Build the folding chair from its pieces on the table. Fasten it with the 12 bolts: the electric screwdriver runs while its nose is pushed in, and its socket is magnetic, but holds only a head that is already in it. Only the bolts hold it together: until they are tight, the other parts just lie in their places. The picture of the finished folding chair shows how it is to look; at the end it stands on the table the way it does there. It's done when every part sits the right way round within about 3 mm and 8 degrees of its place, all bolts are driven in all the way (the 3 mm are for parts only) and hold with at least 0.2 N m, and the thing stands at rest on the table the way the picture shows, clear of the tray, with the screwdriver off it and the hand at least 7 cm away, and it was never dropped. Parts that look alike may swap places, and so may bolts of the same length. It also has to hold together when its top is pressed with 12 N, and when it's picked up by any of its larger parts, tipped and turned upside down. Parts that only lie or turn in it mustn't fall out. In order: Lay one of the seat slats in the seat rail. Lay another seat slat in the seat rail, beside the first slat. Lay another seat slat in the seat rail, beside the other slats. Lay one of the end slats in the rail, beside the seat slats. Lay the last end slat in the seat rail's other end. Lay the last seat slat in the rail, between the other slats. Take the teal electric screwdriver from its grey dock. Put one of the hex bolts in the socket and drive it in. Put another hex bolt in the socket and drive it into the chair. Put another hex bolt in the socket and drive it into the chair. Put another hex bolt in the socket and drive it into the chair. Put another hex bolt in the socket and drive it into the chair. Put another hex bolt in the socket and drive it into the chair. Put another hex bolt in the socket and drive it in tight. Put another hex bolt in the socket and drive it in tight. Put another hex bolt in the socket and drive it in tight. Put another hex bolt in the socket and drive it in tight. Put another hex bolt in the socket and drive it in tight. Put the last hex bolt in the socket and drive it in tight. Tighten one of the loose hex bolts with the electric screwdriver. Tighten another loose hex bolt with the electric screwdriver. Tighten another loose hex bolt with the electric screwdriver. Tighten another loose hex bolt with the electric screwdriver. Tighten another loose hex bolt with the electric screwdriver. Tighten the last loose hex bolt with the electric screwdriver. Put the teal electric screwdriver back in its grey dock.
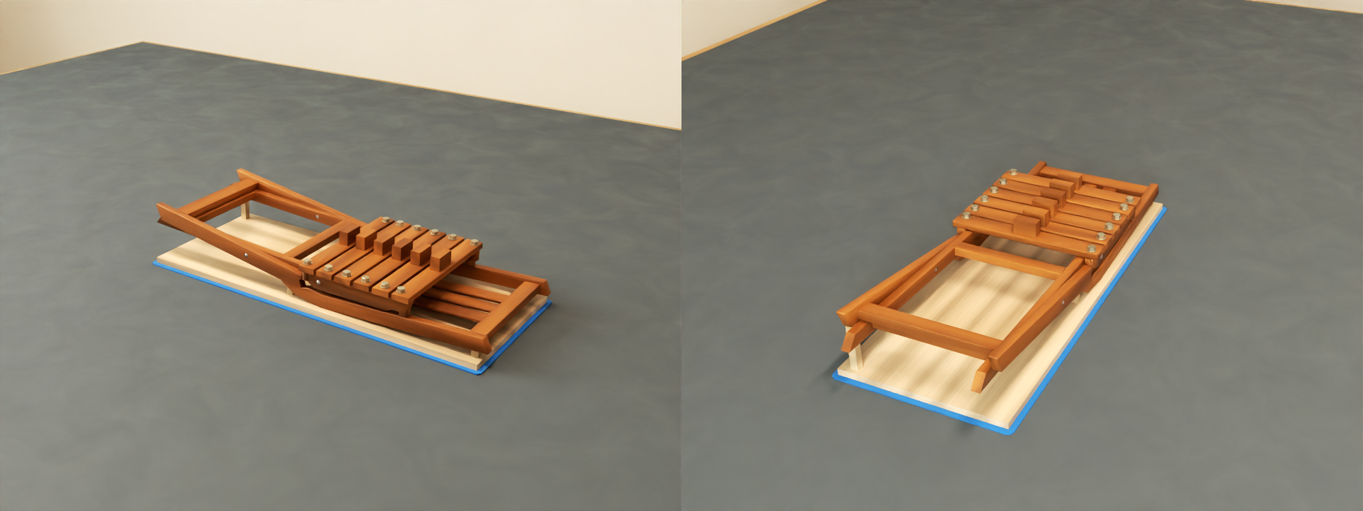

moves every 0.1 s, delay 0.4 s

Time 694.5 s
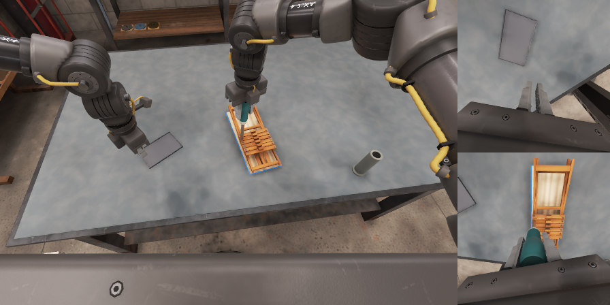C558 R514636370500600501587500549034e559542334 L436644340501600500570500429010e387541323 E500558

hold
hold
hold
hold
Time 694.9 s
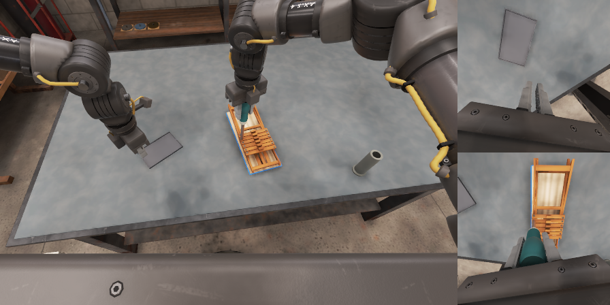C558 R514636370500600501587500549034e559542334 L436644340501600500570500429010e387541323 E500558

hold
R500504500
hold
hold
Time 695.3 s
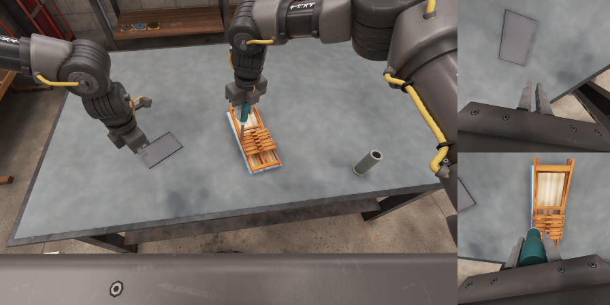C558 R514636370500600502587499550034e559542334 L436644340501600500570500429010e387541323 E500558

R501504500
hold
hold
hold
hold
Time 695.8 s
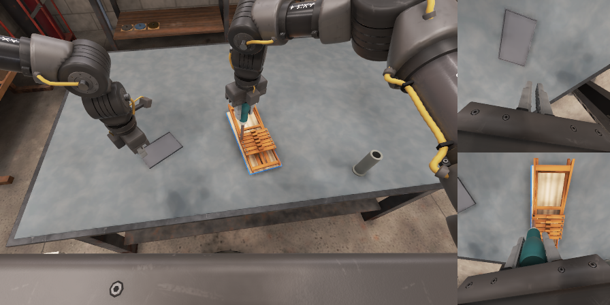C558 R514636370500600501587500549034e559543334 L436644340501600500570500429010e387541323 E500558

hold
hold
hold
hold
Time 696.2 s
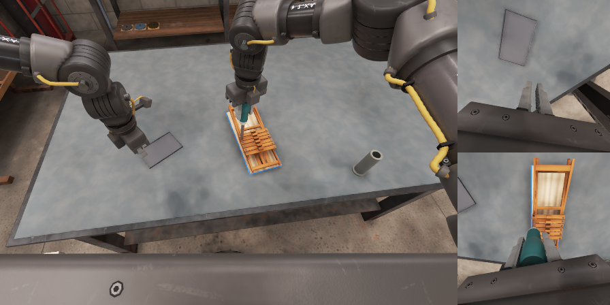C558 R515636370499600501587500549034e559543334 L436644340501600500570500429010e387541323 E500558

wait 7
R500502500
R500498499
hold
R500502500
R500504500
R500505500
R500505500
hold
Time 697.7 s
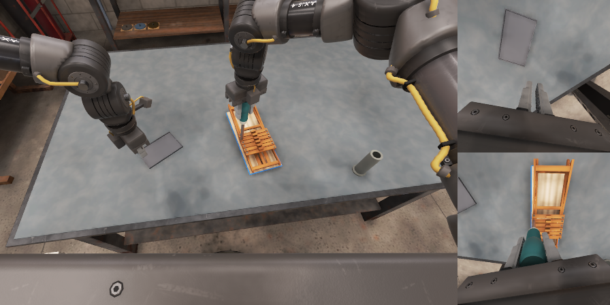C558 R514635370499600502587500549034e560542334 L436644340501600500570500429010e387541323 E500558

R500502499500500500500
R500499499500497500500
R500497498500496500500
R501496498
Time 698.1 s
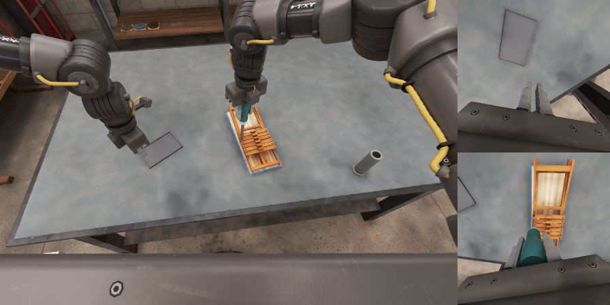C558 R514636370500600502587500550034e559543334 L436644340501600500570500429010e387541323 E500558

R500495499499499500500
R500493500
hold
hold
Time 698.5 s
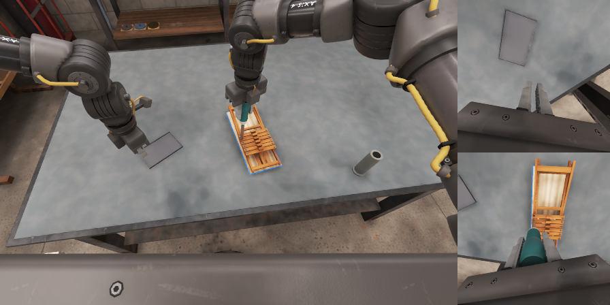C558 R514635370500600502585499553034e560541334 L436644339501600500570500429010e387541323 E500558

hold
hold
hold
hold
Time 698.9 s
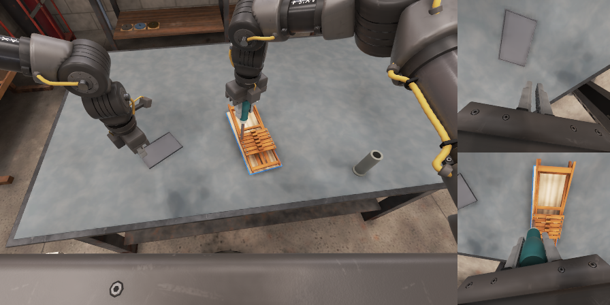C558 R514634370500600501585500553034e559541334 L436644339501600500570500429010e387541323 E500558

hold
hold
hold
hold
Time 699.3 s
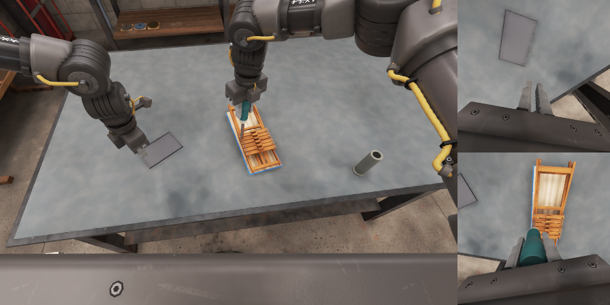C558 R514634370500600501585500553034e559541334 L436644339501600500570500429010e387541322 E500558

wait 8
R500497502
R499494506500502500500
R498493509500503500500
R497496511500503500500
R497500509501502500500
R498504505501502500500
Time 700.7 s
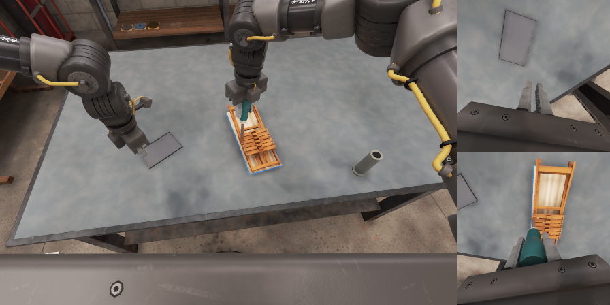C558 R514633370500600501585500553034e559540334 L436644339501600500570500429010e387541323 E500558

R499504502
R499503502
hold
R500500499
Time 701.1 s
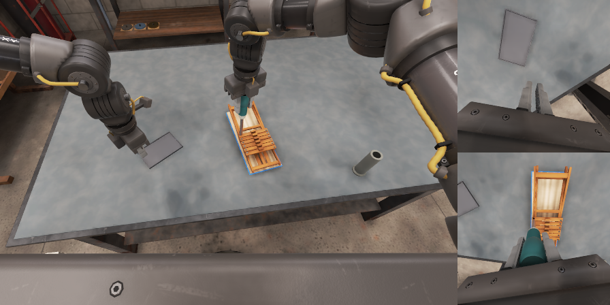C558 R513632374500600501587500550034e556541333 L436644339501600500570500429010e387541323 E500558

R501499499
R502499501
R501499501
R498499499
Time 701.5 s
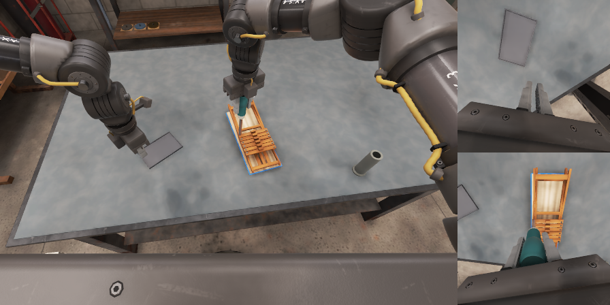C558 R513634375500600502587499549034e555542333 L436644339501600500570500429010e387541323 E500558

R498500498
R501500499
hold
R500500502
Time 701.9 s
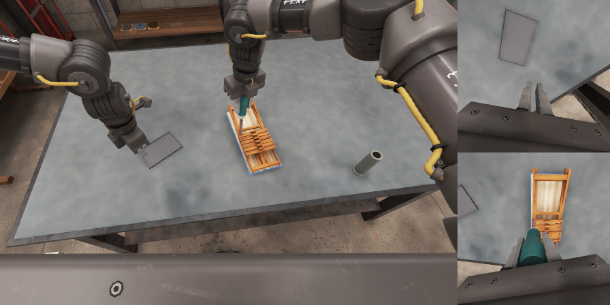C558 R513634375500600502587500549034e555542333 L436644339501600500570500429010e387541323 E500558

R499500501
R500499497
R501499496
R500498498
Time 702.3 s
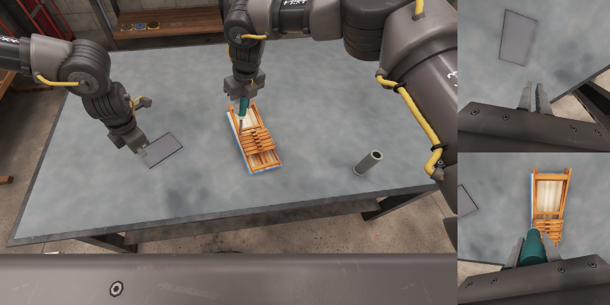C558 R513634375499600502587500549034e555543334 L436644340501600500570500429010e387541323 E500558

hold
hold
hold
hold
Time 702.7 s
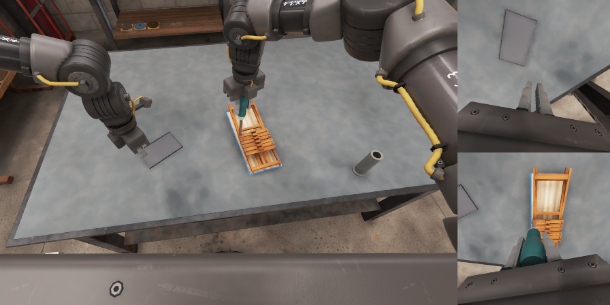C558 R513634374500600503587499549034e556542333 L436644339501600500570499429010e388541322 E500558

hold
hold
hold
hold
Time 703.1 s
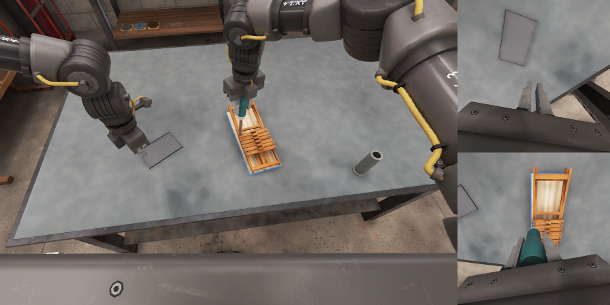C558 R513635374500600502587499549034e555543333 L436644339501600500570500429010e387541322 E500558

hold
hold
hold
hold
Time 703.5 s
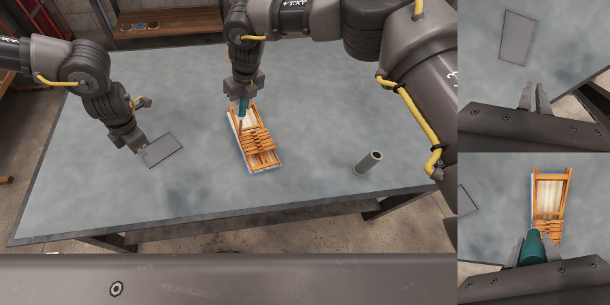C558 R513634374500600502587499549034e555543333 L436644339501600500570500429010e387541322 E500558

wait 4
R500499500
R500502500
R500504500
R500505500
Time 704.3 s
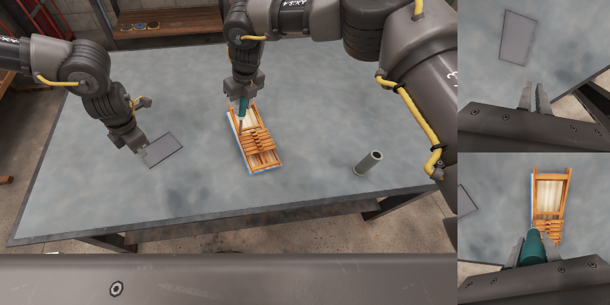C558 R513634374500600502587499549034e555543333 L436644339501600500570500429010e387541322 E500558

R501506500
R501505500
hold
hold
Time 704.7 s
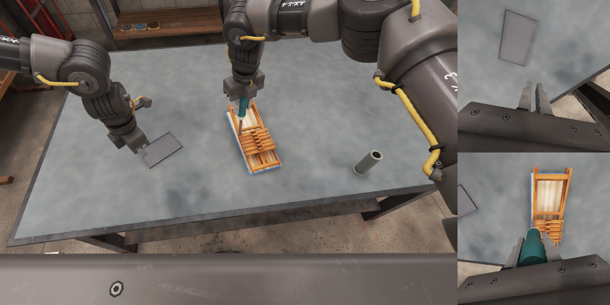C558 R513635375500600502587499549034e555543334 L436644340501600500570500429010e387541323 E500558

R501504499
hold
hold
hold
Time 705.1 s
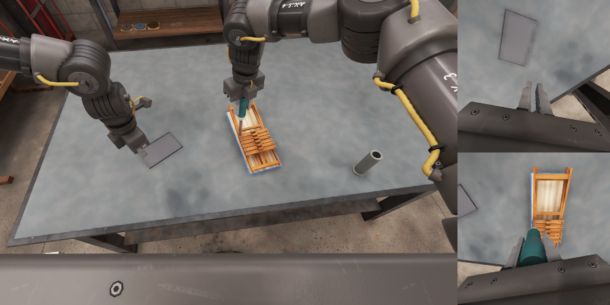C558 R513635375500600502587499549034e555543334 L436644340501600500570500429010e387541323 E500558

hold
hold
R500504500
hold
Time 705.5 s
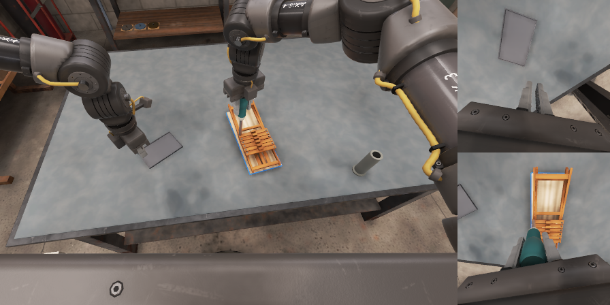C558 R513635375500600502587499549034e555543334 L436644340501600500570500429010e387541323 E500558

hold
R500504500
hold
hold
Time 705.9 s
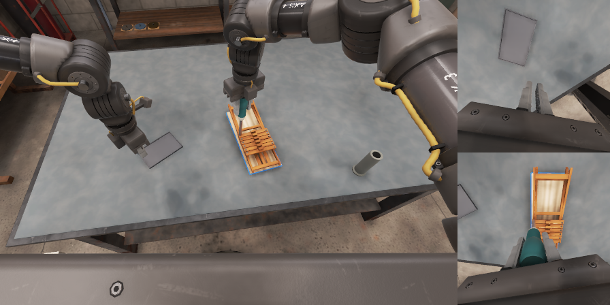C558 R513636375500600502587499549034e555544334 L436644340501600500570500429010e387541323 E500558

R500504500
hold
hold
R500504500
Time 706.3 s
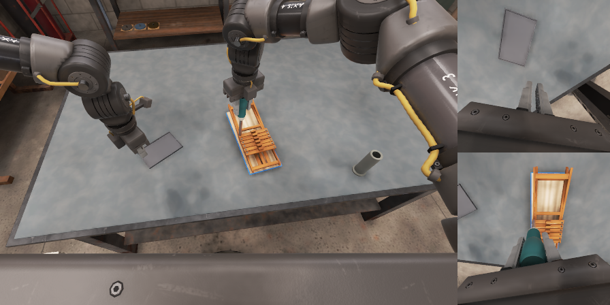C558 R513636375500600502587499549034e555544334 L436644340501600500570500429010e387541323 E500558

hold
hold
R500504500
hold
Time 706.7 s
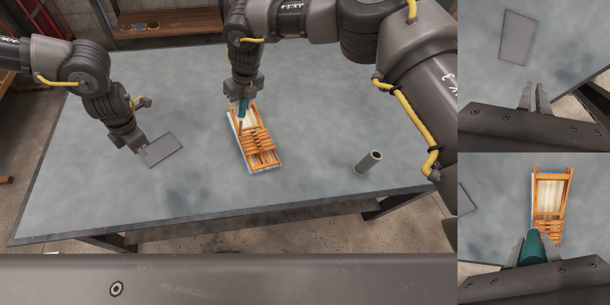C558 R513636375500600502587499549034e554544334 L436644340501600500570500429010e387541323 E500558

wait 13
R500500500
R500497500
R500500500
R500504500
R500505500
R500505500
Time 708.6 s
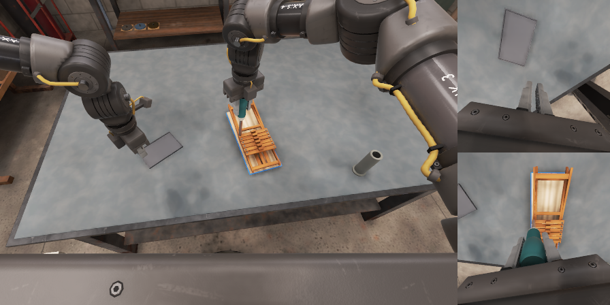C558 R513635375500600502587499549034e555543334 L436644340501600500570500429010e387541323 E500558

R500505500
R500504500
R501501500499498501500
R501498500500496501500
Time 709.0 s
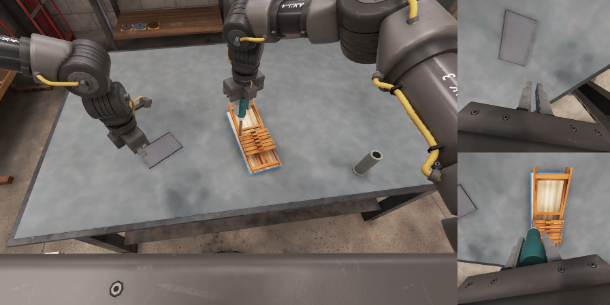C558 R513636375500600502587499549034e554544334 L436644340501600500570500429010e387541323 E500558

R501496500500496500500
R501495500
R500494500
R500494499500500500500
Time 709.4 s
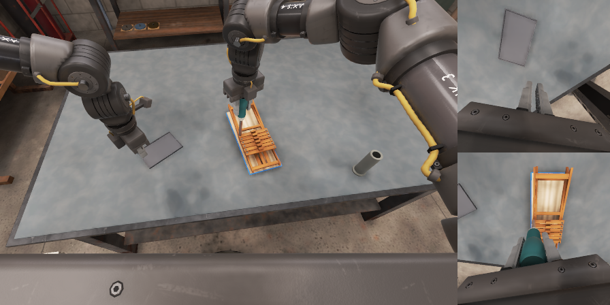C558 R513635375499600501586500551034e555543334 L436644340501600500570500429010e387541323 E500558

R500496499
hold
hold
hold
